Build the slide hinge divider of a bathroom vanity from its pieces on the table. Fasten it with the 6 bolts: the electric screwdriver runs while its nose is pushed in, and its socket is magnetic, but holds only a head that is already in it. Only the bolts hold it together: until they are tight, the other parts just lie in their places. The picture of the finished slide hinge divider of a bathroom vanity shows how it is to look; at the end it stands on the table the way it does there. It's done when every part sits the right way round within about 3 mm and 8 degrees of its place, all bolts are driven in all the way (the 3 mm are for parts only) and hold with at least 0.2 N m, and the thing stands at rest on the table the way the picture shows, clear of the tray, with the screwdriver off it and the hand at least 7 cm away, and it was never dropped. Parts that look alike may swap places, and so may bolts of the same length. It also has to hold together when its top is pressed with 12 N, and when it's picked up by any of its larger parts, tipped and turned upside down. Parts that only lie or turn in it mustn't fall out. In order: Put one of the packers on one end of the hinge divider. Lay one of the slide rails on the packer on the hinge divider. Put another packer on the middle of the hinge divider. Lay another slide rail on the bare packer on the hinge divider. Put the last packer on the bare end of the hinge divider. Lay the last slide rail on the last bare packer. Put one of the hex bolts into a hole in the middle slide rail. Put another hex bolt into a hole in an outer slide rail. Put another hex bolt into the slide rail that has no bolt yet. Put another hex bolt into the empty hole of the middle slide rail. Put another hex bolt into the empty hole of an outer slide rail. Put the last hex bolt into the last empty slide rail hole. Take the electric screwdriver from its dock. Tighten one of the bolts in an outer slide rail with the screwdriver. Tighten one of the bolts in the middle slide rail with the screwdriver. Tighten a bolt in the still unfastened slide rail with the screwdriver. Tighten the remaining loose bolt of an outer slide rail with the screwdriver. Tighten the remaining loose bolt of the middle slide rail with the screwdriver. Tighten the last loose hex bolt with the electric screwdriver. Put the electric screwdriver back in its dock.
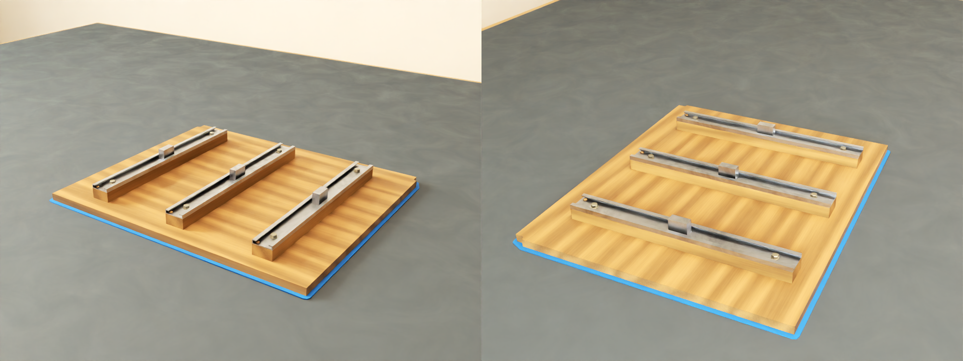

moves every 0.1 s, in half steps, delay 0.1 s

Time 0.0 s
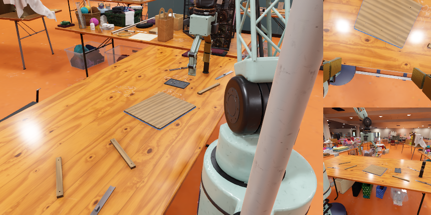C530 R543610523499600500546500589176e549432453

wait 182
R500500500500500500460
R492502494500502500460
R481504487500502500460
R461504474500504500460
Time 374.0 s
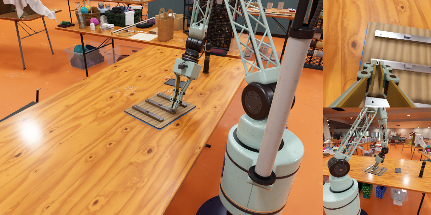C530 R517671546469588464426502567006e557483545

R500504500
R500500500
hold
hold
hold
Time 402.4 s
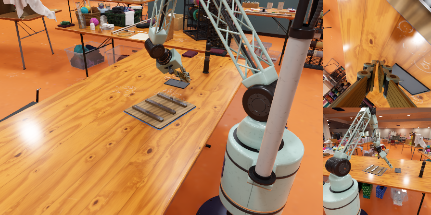C530 R536657601556574537417549528006e525489532

R494496447461530524500
R495500449461530531500
R497500451462528534500
R496500451466528538500
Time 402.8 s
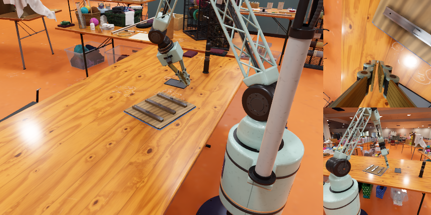C530 R535657592548587510415543532006e534485533

R494498452468526539500
R492498452469526541500
R492498454469528543500
R494502454472528544500
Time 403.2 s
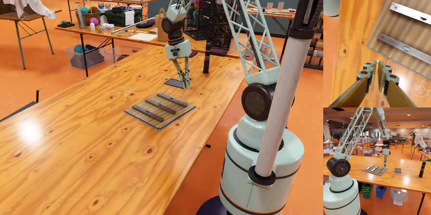C530 R534657580518596480413525542006e553479536

R494506452476528545500
R493510450480530544500
R494514452482532543500
R496518459484528536500
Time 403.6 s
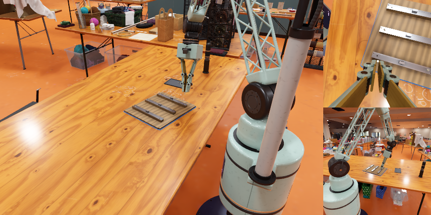C530 R533659570488594467417509556006e563478539

R500514473489522526500
R501508483492514515500
hold
hold
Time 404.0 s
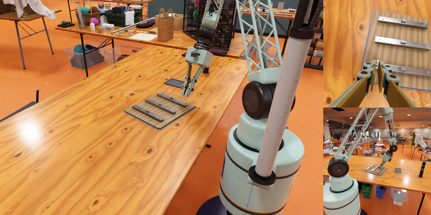C530 R534662564468588464425500567006e573480546

R500502500
hold
hold
hold
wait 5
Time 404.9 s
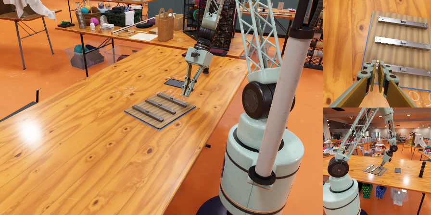C530 R534662564469588464425501566006e573480546

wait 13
R498506501
R498510501
R501512502
R501510502
R500512500
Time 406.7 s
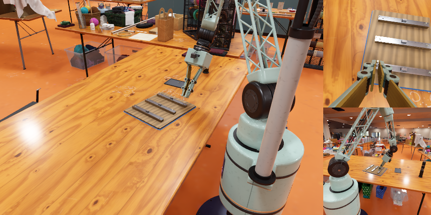C530 R534664565469588463425501566006e572482548

R500512500
R501510502
R501510502
R500512500499500498500
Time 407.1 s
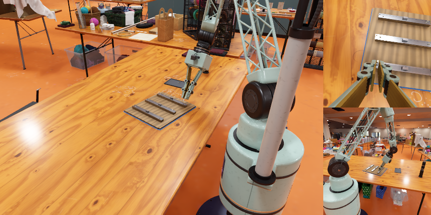C530 R534666565469588463425501566006e572483550

R500512500
R500512500
R500510500
R498512501
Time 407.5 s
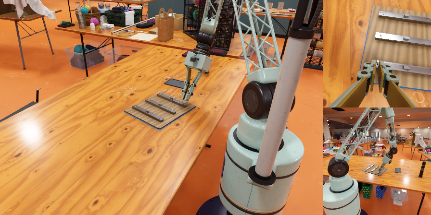C530 R534669565470588463425502566006e571485553

R498510501
hold
R502502499
R502504501
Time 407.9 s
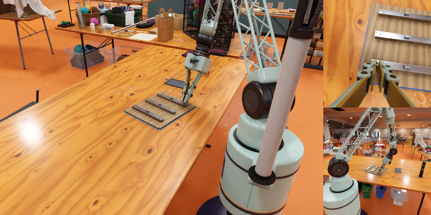C530 R533671565470588463425502566006e570486554

hold
R500504500
hold
R499502498
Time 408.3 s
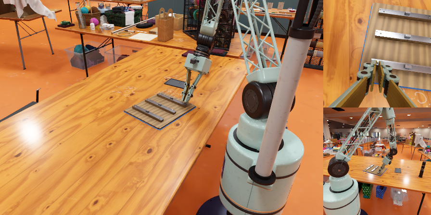C530 R534672565470588463425502566006e570487555

R501502498
R502504499
R502504499
R500504500
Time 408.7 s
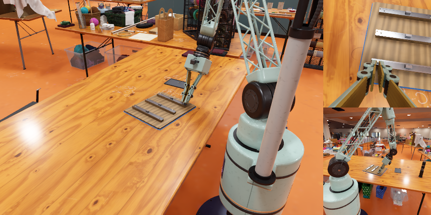C530 R534672565469588463425501566006e570487555

R500504500
R500504500
R500504500
hold
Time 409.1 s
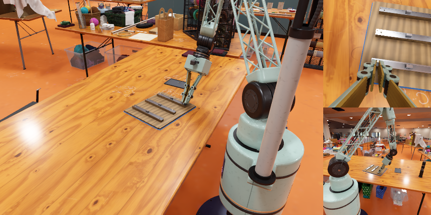C530 R534673565470588463425502566006e570487556

hold
R500500500
hold
hold
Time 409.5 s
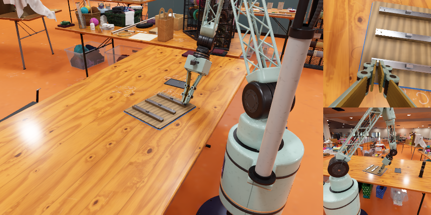C530 R534673565470588463425502566006e570487556

hold
hold
hold
hold
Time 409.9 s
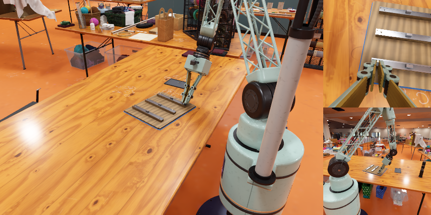C530 R534673565470588463425502566006e570487556

hold
hold
hold
hold
hold
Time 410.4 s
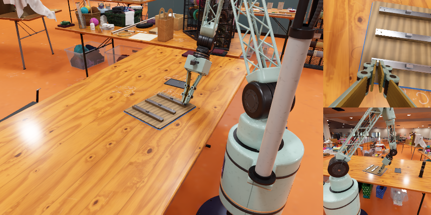C530 R534673565470588463425502566006e570487556

hold
hold
hold
hold
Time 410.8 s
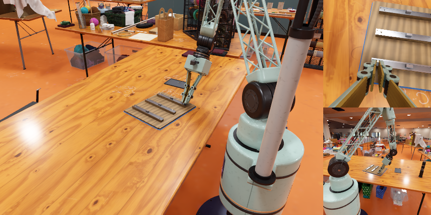C530 R534673565470588463425502566006e570487556

R500500500500500500514
R500500500500500500507
hold
R498500501
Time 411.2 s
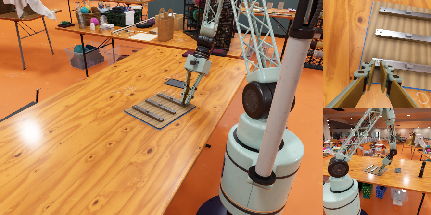C530 R534673565470588463425502566020e570487556

hold
hold
hold
hold
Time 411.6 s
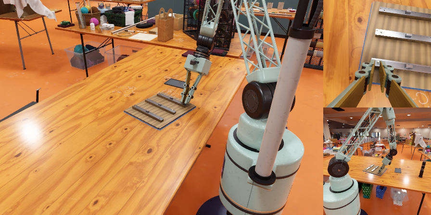C530 R534673565470588463425502566013e570487556

hold
R500496500
R500490500
R503474503
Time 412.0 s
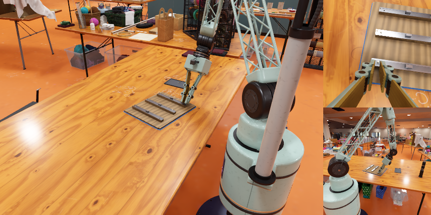C530 R534672565470588463425502566013e570487555

R506458506
R506458506
R504470505
R502486501
